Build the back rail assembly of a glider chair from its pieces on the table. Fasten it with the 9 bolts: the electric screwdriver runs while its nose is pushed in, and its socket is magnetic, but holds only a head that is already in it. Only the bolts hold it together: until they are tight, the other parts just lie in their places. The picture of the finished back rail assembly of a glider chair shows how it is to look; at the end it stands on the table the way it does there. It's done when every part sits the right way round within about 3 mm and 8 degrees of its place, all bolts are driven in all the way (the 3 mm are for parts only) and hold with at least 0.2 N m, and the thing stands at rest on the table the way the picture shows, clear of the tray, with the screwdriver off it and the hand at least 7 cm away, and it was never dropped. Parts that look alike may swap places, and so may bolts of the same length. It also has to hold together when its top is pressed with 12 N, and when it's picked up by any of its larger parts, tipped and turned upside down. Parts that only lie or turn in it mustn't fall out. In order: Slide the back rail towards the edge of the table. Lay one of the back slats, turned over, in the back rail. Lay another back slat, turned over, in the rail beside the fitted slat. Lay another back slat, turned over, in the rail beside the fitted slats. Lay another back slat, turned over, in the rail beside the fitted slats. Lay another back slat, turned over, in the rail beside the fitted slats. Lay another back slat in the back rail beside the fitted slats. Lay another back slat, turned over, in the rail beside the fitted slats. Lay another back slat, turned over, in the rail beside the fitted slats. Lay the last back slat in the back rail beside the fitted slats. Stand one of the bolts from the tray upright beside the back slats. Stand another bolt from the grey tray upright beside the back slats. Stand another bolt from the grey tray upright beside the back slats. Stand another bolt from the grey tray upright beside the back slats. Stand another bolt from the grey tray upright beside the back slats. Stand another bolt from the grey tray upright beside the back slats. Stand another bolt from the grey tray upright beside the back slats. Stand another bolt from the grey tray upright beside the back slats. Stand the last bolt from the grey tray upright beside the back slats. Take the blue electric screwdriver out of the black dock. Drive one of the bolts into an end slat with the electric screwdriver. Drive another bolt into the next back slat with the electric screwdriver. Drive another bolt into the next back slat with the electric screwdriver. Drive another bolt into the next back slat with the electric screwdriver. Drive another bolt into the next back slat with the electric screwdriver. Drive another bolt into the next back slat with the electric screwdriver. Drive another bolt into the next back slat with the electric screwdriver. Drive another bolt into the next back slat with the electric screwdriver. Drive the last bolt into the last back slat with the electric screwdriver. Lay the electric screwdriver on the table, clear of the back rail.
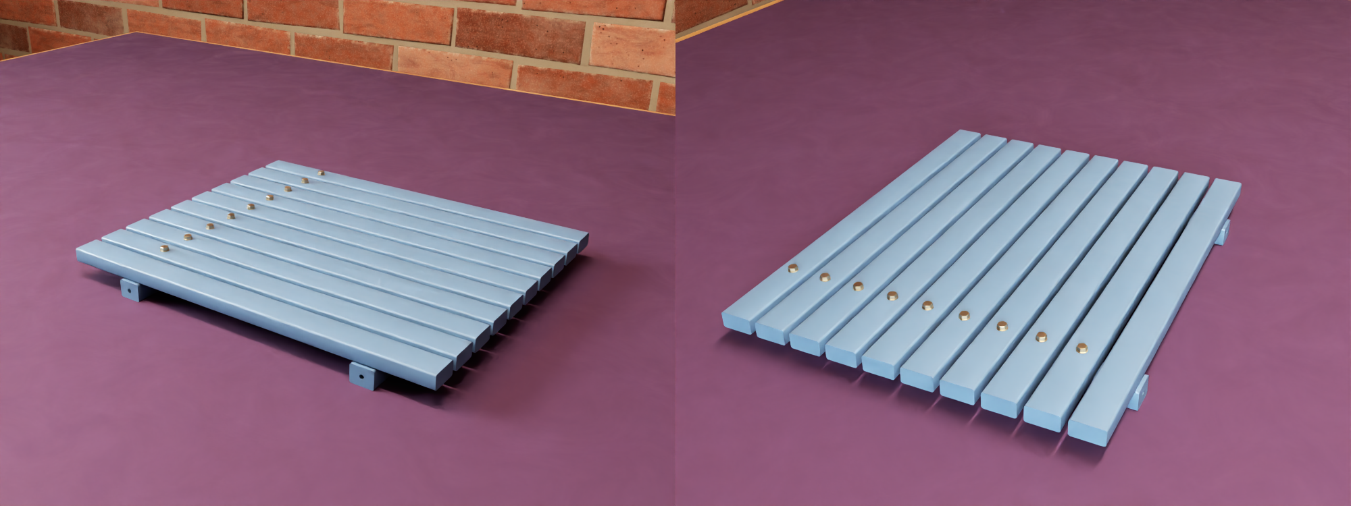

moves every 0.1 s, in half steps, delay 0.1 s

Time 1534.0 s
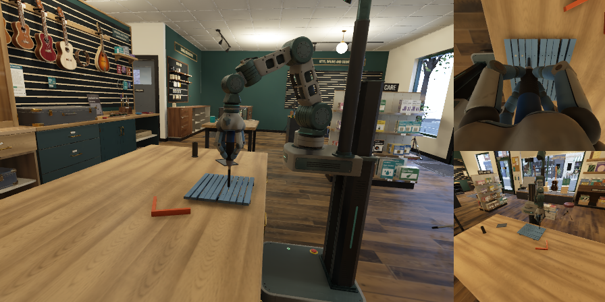C512 R505550476500600500443500582025t500477655i522500656m500521656r478500656e566451496

Rm503476486
Rm503476486
Rm503476486
Rm503476486
Rm503476486
Rm503476486
R500502500m503476486
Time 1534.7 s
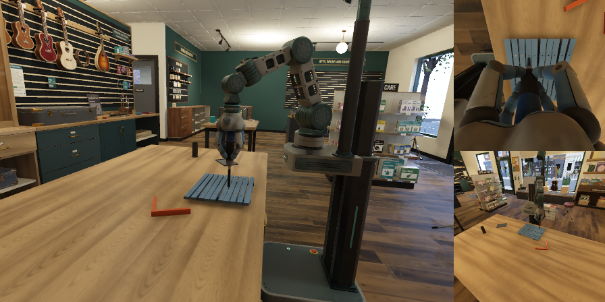C512 R505550476500600500443500582025t500477655i522500656m500521656r478500656e566451496

R500506500m503476486
R500510500m503476486
R502512499m503476486
R502510499m503476486
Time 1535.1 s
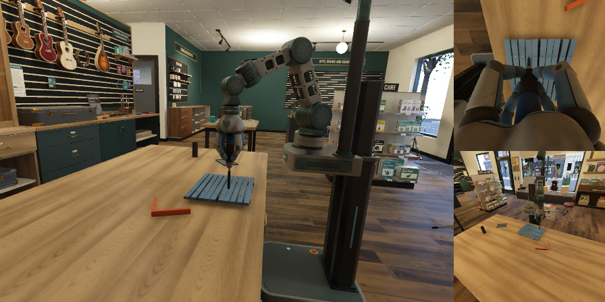C512 R505552476500600500443500582025t500477655i522500656m500521656r478500656e565452496

R502506499m503476486
R501502497m503476486
Rm503476486
R500498500m503476486
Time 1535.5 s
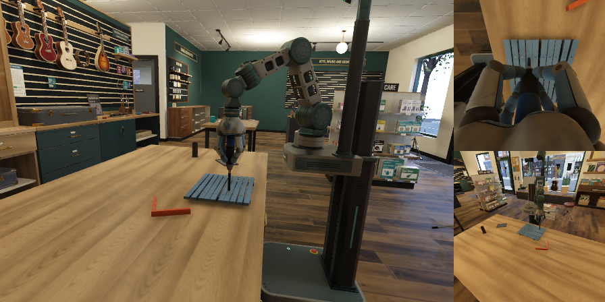C512 R505553475500600500443500582025t500477655i522500656m500521656r478500656e564452496

Rm503476486
Rm503476486
Rm503476486
Rm503476486
Rm503476486
Rm503476486
Rm503476486
Rm503476486
R499500503m503476486
R499502503m503476486e502506495
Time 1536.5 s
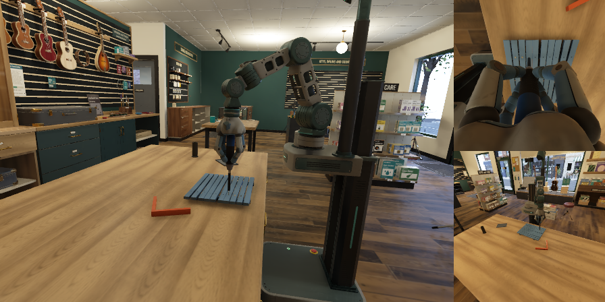C512 R505554476500600500443500582025t500477655i522500656m500521656r478500656e564452496

R501504502m503476486
Rm503476486
Rm503476486
Rm503476486
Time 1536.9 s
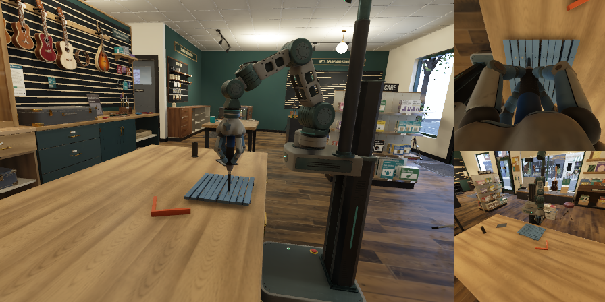C512 R505554476500600500443500582025t500477655i522500656m500521656r478500656e565453495

Rm503476486
Rm503476486
Rm503476486
Rm503476486
Rm503476486
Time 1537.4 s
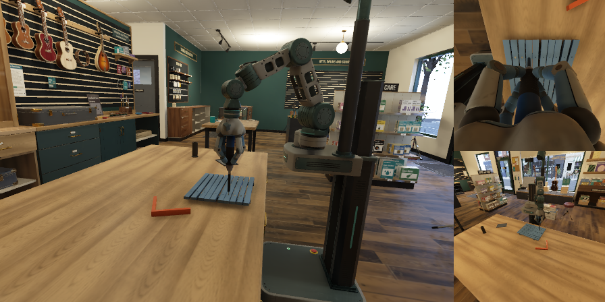C512 R505554476500600500443500582025t500477655i522500656m500521656r478500656e565453495

R500498500m503476486
R500500500m503476486
R500502500m503476486
R500502500m503476486
R500504500m503476486
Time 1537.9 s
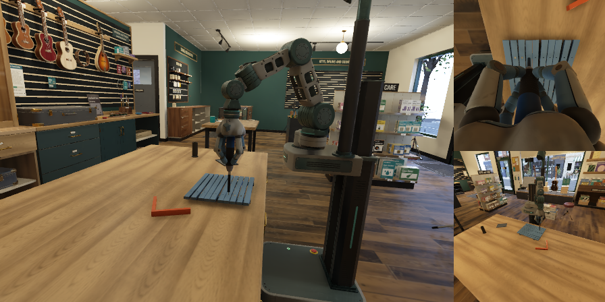C512 R505555476500600500443500582025t500477655i522500656m500521656r478500656e564453495

Rm503476486
R501502502m503476486
R501502502m503476486
Rm503476486
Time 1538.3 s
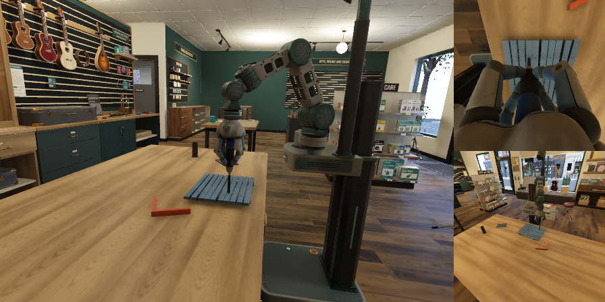C512 R505556476500600500443500582025t500477655i522500656m500521656r478500656e564453495

R500502500m503476486
R502502499m503476486
Rm503476486
Rm503476486
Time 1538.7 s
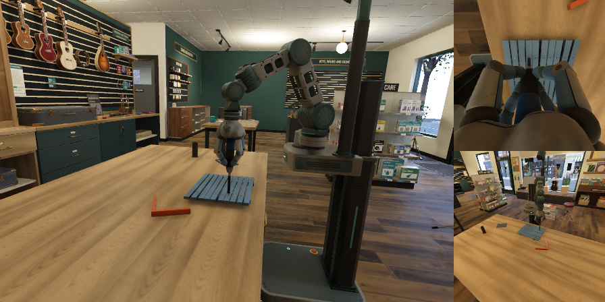C512 R505556476500600500444500583025t500477655i522500656m500521656r478500656e564453495

R498504501m503476486
R496504502m503476486
Rm503476486
R496502502m503476486
Rm503476486
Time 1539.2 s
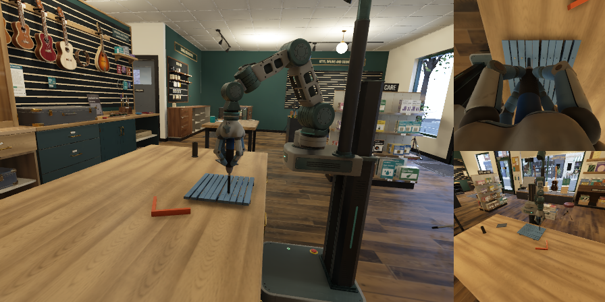C512 R505556476500600500443501582025t500477655i522500656m500521655r478500656e563454495

R500504500m503476486
Rm503476486
R501506502m503476486
R501508502m503476486
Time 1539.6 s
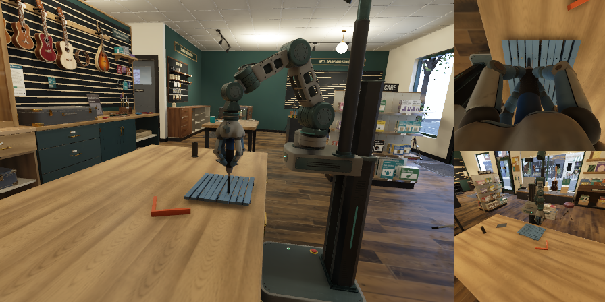C512 R505557476500600499443500582025t500477655i522500656m500521655r478500656e563454495

R501508502m503476486
R501508502m503476486
Rm503476486
Rm503476486
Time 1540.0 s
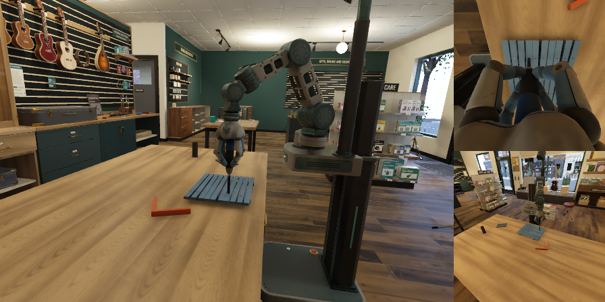C512 R505557476500600499443501582025t500477655i522500656m500521655r478500656e563454495

Rm503476486
Rm503476486
Rm503476486
Rm503476486
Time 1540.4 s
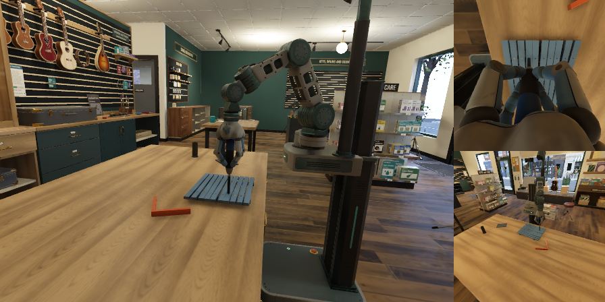C512 R505557476500600499443501582025t500477655i522500656m500521655r478500656e563454495

R500508500m503476486
Rm503476486
Rm503476486
Rm503476486
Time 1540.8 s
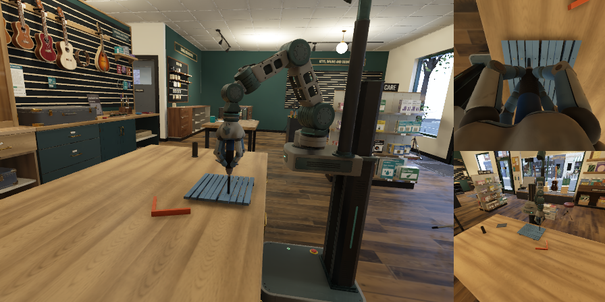C512 R505558476500600499443500582025t500477655i522500656m500521655r478500656e563454495

R501506502m503476486
Rm503476486
Rm503476486
Rm503476486
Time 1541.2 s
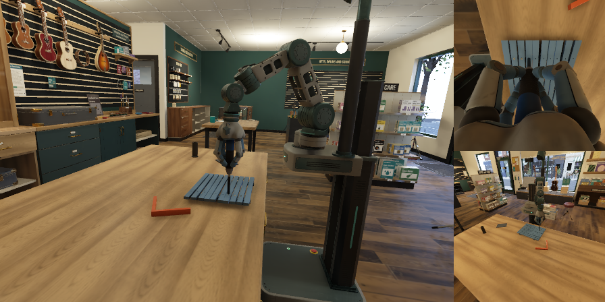C512 R505558476500600499443500582025t500477655i522500656m500521655r478500656e563454495

Rm503476486r527500484
Rm503476486
R501508502m503476486
Rm503476486
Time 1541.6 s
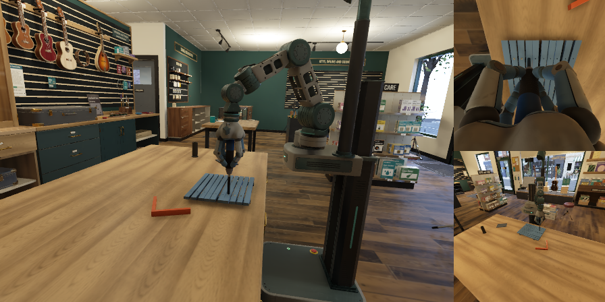C512 R505558476500600499443500582025t500477655i522500656m500521655r478500656e563454495

Rm503476486
Rm503476486
Rm503476486
Rm503476486
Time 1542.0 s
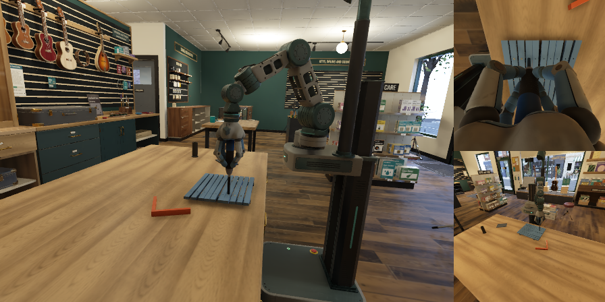C512 R505558476500600499443501582025t500477655i522500656m500521655r478500656e563454495

Rm503476486
R500508500m503476486
Rm503476486
Rm503476486
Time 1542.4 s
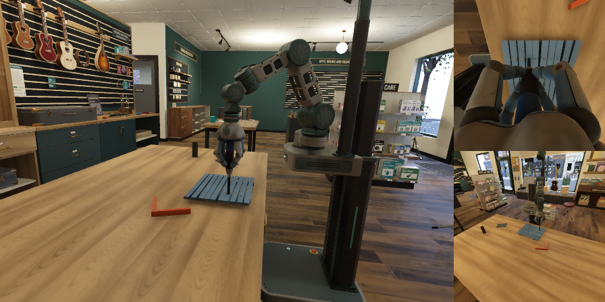C512 R505558476500600499443500582025t500477655i522500656m500521655r478500656e563454495

Rm503476486
Rm503476486
Rm503476486
Rm503476486
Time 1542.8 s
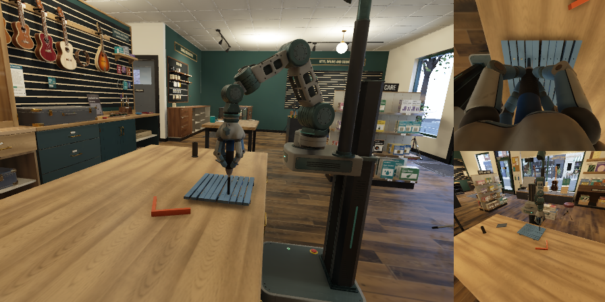C512 R505558476500600499443500582025t500477655i522500656m500521655r478500656e563454495

Rm503476486
R501508502m503476486
Rm503476486
Rm503476486
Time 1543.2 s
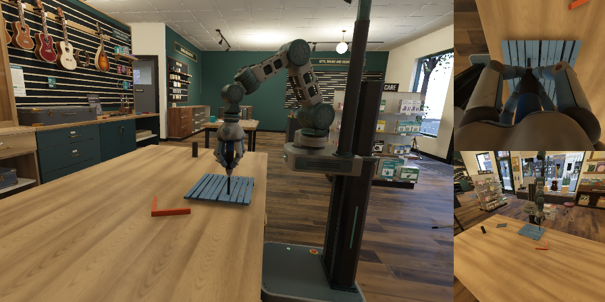C512 R505558476500600499443500582025t500477655i522500656m500521655r478500656e563454495

Rm503476486
Rm503476486
R500508500m503476486
Rm503476486
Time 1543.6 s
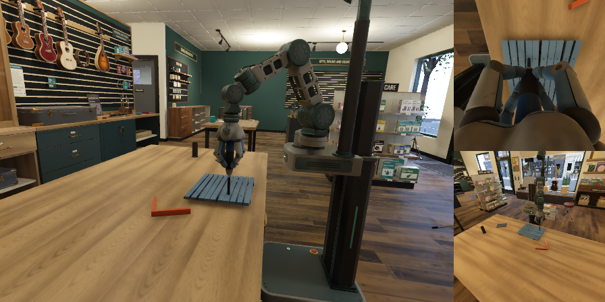C512 R505559476500600499443500582025t500477655i522500656m500521655r478500656e563454495

Rm503476486
Rm503476486
Rm503476486
Rm503476486
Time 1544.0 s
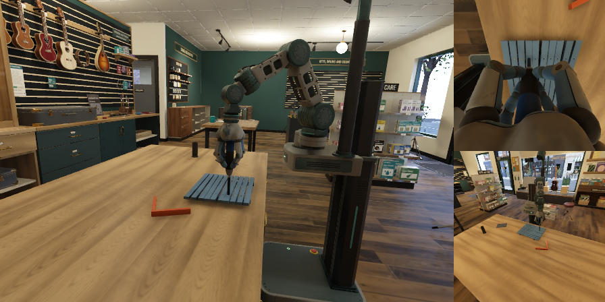C512 R505559476500600500443500582025t500477655i522500656m500521655r478500656e562454494

Rm503476486
Rm503476486
R498508501m503476486
Rm503476486
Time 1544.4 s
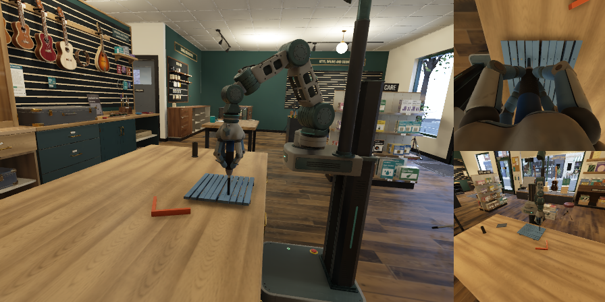C512 R505559476500600500443500582025t500477655i522500656m500521655r478500656e562454494

Rm503476486
R501506502m503476486
Rm503476486
Rm503476486
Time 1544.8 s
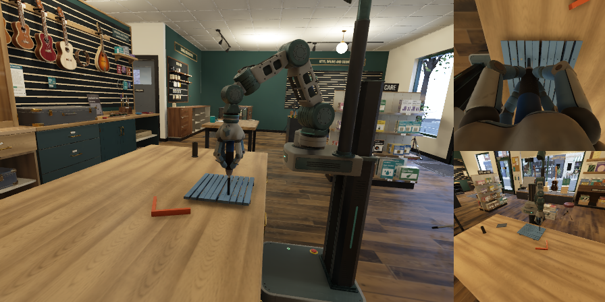C512 R505559476500600500443500582025t500477655i522500656m500521655r478500656e562454494

Rm503476486
Rm503476486
Rt501513494m503476486
Rm503476486
R498504501m503476486
